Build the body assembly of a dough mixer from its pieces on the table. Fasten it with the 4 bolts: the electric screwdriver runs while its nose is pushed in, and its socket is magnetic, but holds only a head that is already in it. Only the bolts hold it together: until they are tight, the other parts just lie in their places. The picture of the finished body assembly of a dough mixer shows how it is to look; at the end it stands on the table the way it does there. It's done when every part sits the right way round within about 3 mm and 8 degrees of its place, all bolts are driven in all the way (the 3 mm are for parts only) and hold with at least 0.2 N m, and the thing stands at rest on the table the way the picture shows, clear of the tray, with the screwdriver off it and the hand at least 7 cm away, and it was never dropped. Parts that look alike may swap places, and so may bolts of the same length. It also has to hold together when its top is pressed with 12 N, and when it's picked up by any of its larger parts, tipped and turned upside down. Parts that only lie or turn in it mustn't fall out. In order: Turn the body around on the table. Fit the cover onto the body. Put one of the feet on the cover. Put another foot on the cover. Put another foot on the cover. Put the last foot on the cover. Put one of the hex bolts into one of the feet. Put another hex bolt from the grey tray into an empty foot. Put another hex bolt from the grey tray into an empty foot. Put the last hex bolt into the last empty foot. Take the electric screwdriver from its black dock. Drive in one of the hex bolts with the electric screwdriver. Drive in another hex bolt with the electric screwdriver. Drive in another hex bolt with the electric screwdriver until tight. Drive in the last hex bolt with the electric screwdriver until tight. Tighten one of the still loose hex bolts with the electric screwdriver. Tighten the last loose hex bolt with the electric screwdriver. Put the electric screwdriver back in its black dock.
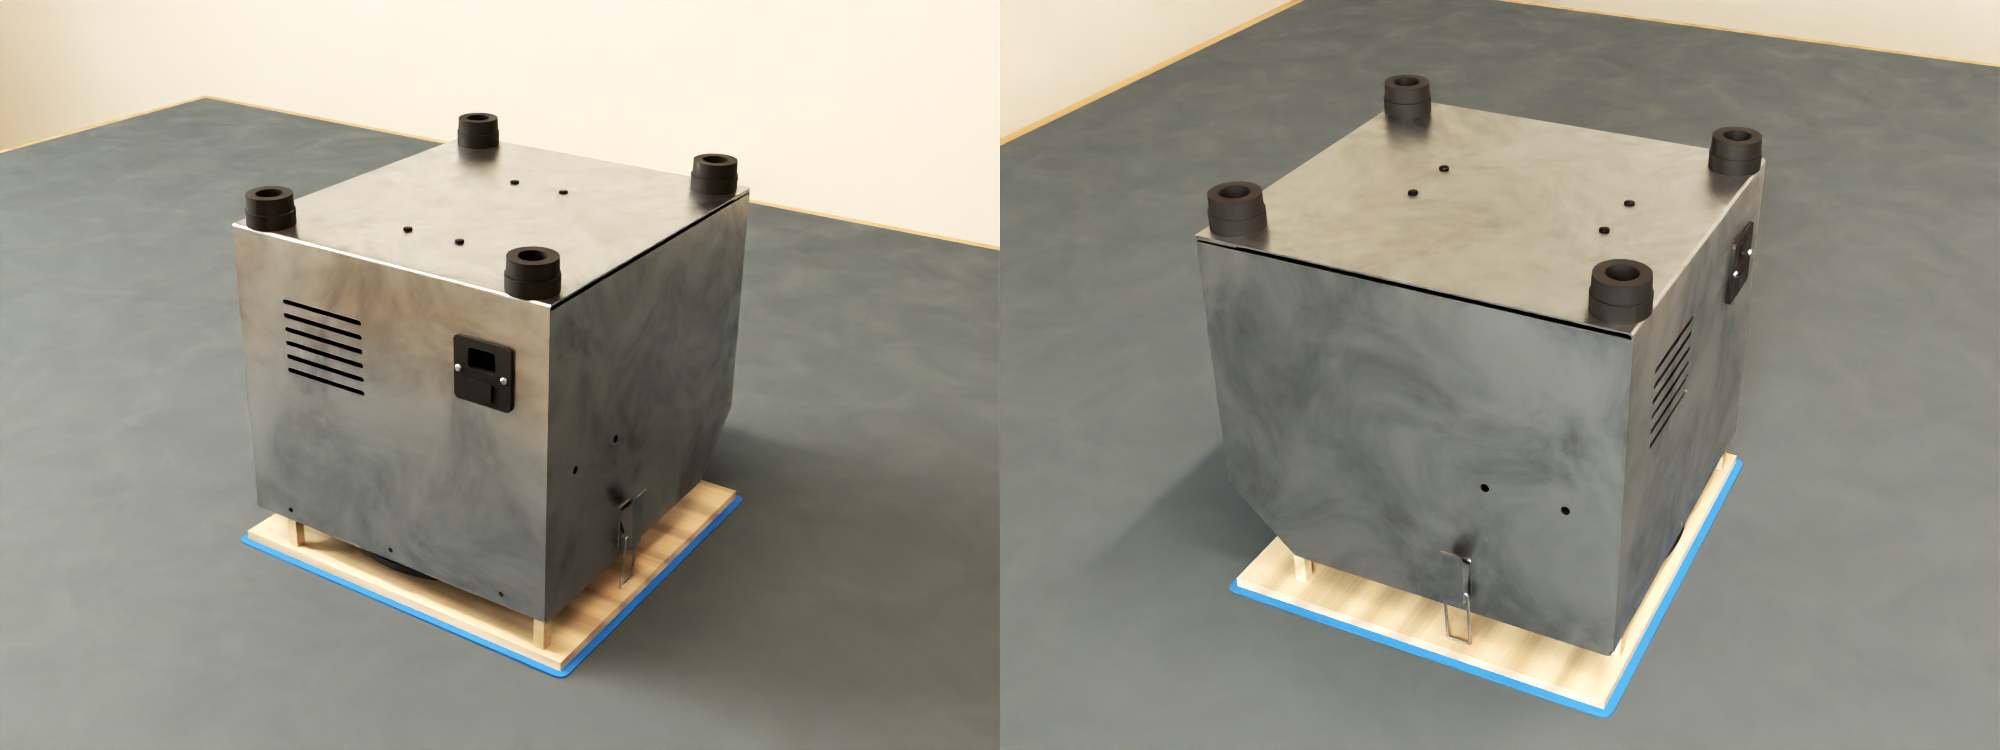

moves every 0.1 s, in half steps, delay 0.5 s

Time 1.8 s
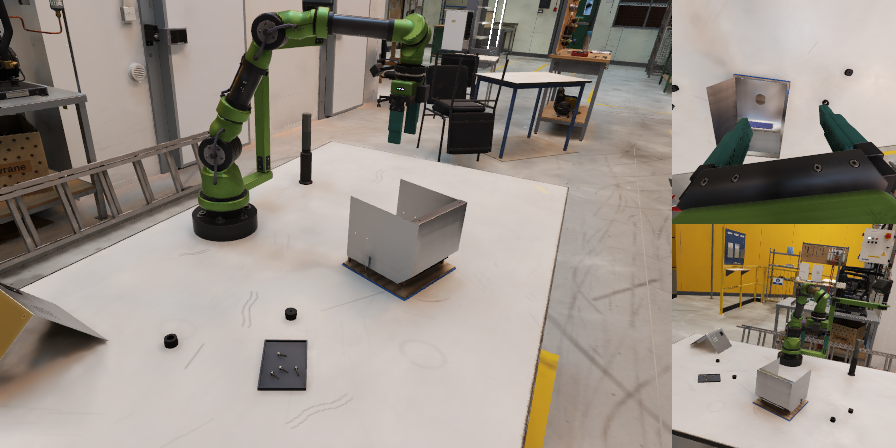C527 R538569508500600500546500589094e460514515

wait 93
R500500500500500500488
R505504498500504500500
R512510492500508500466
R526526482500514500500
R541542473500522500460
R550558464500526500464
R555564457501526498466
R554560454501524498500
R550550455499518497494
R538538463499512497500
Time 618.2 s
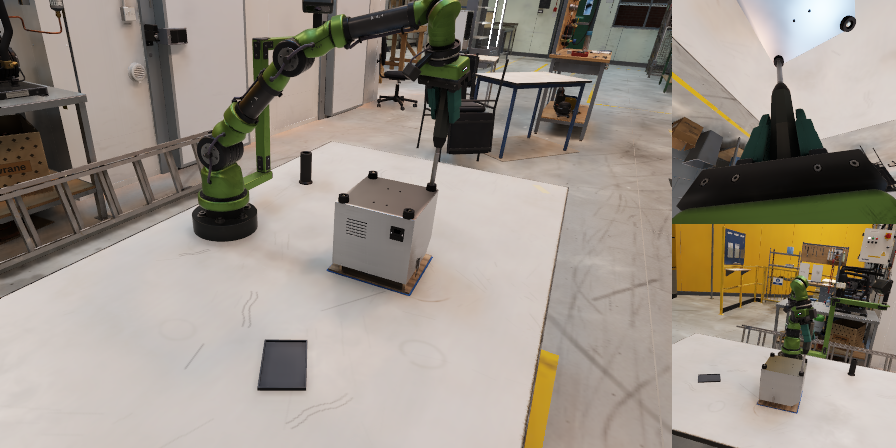C527 R558553494524594526426500567033e475526501

hold
hold
hold
hold
hold
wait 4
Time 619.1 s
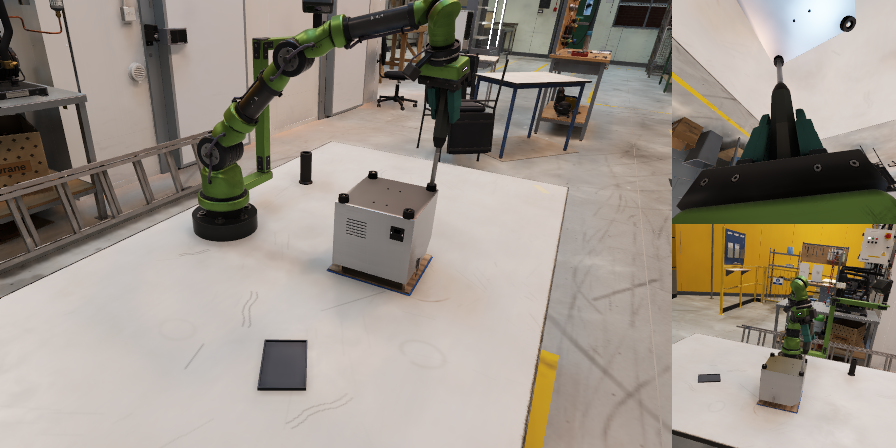C527 R558553494524594526426500567033e475526501

hold
hold
hold
hold
hold
hold
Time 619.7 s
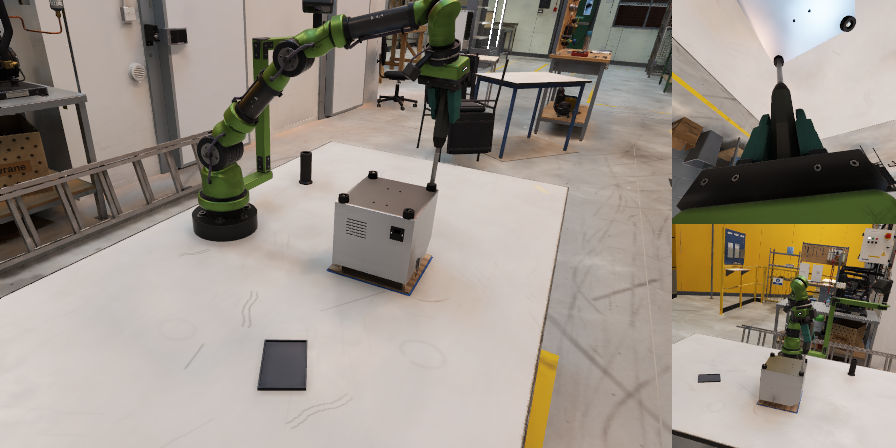C527 R558553494524594526426500567033e475526501

hold
hold
hold
R500506500
R500508500
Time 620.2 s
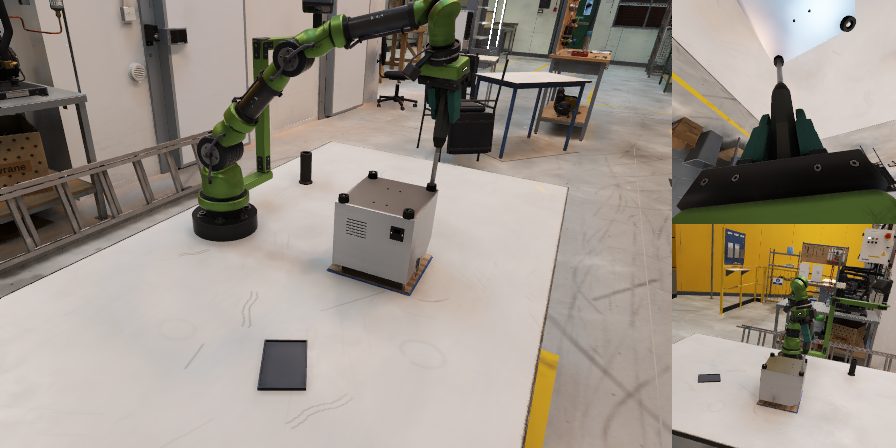C527 R558553494524594526426500567033e475526501

hold
R501506498
R501508498
hold
hold
hold
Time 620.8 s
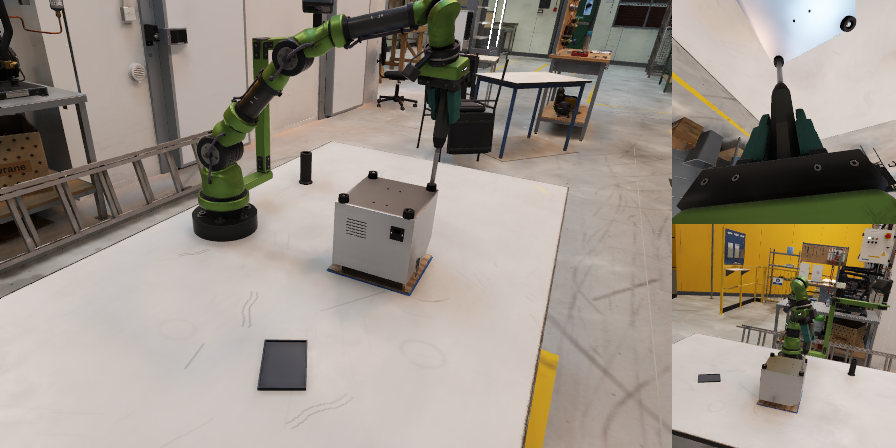C527 R558553494524594526426501567033e474525501

R499508497
hold
hold
hold
hold
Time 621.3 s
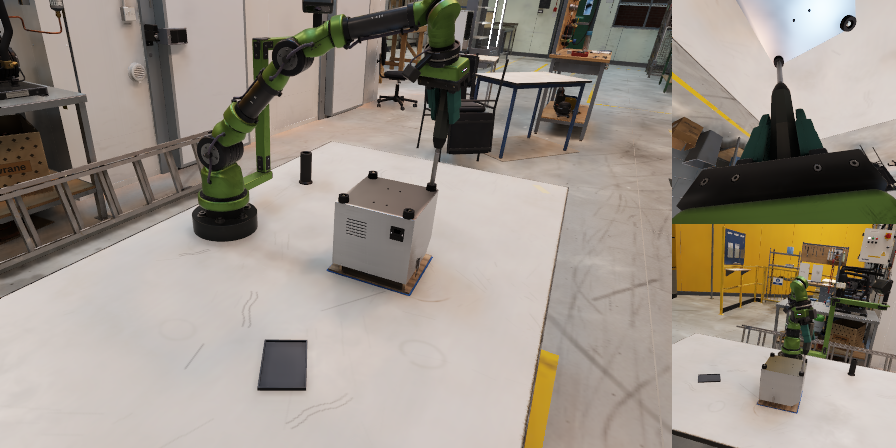C527 R558553494524593527426500567033e474525501

hold
hold
hold
Re500502494
hold
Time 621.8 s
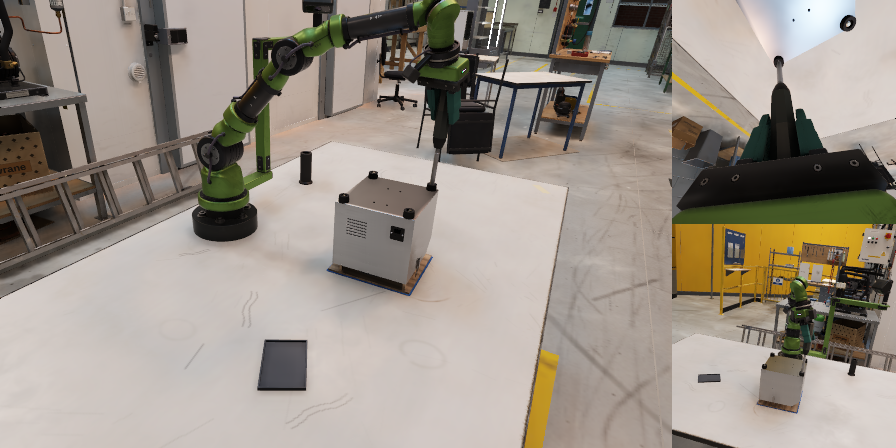C527 R558553494524593527426500567033e474525501

hold
hold
hold
R499508497
hold
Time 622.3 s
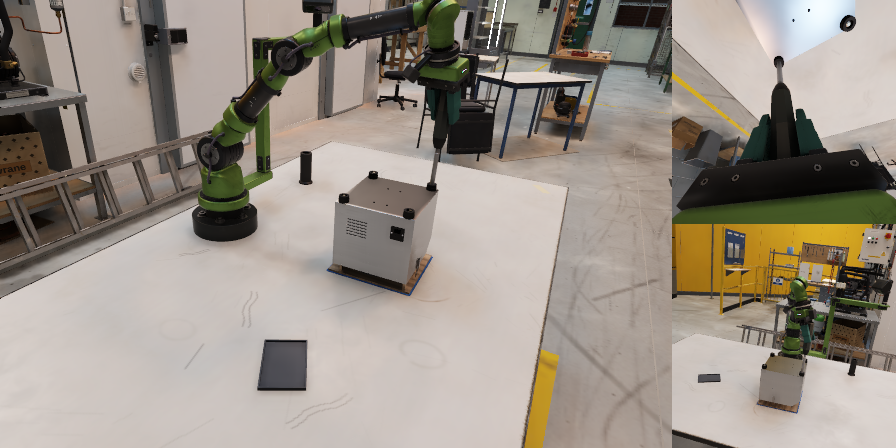C527 R558553494524593527426500567033e474525500

hold
R499506497
R501502498
R501502498
R501502498
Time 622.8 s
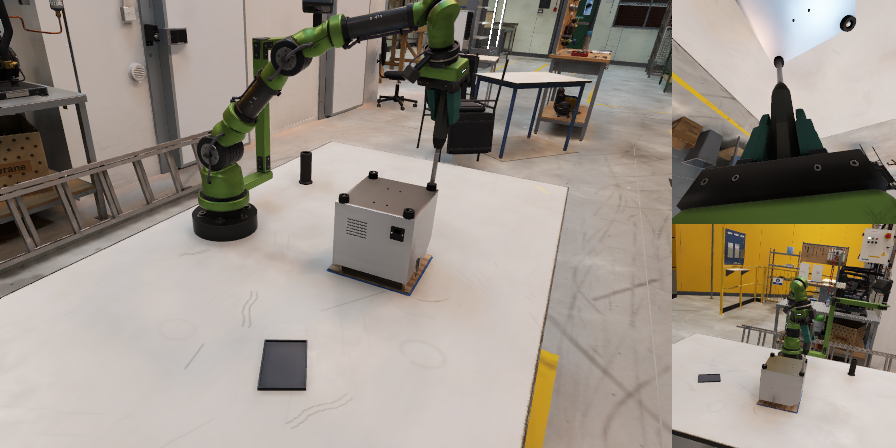C527 R558553494524593527426500567033e473525500

hold
hold
hold
hold
hold
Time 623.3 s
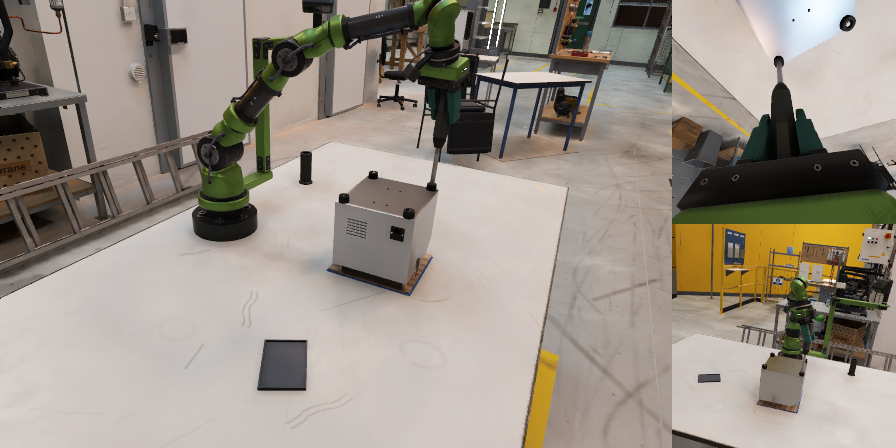C527 R558553494524593527426500567033e474526500

hold
hold
hold
hold
hold
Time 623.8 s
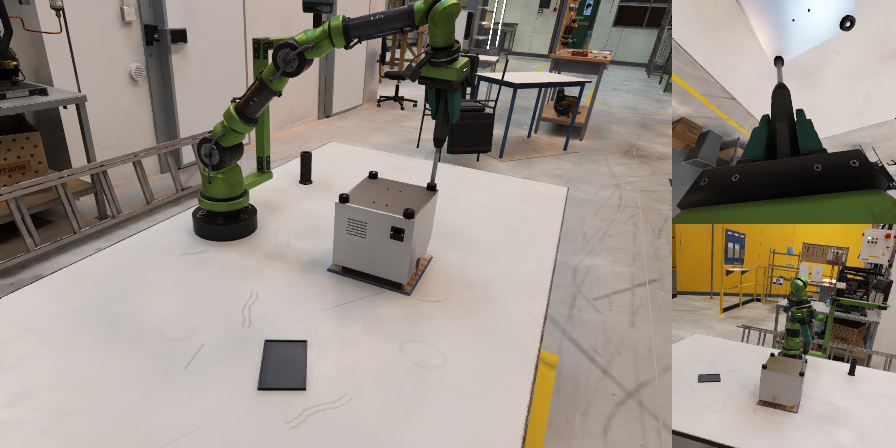C527 R558553494524593527426500567033e474526500

hold
hold
hold
hold
hold
